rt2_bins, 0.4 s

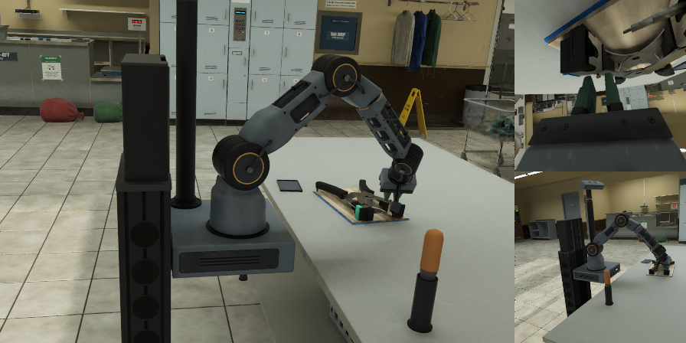R 567 204 69, 15 63 -76, -97 23 0, 18. Base. Camera -151 -1150 567, 20 93 -29, 98 -20 5

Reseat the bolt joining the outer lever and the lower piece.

0 128 129 128 128 128 177 207 128 128 128
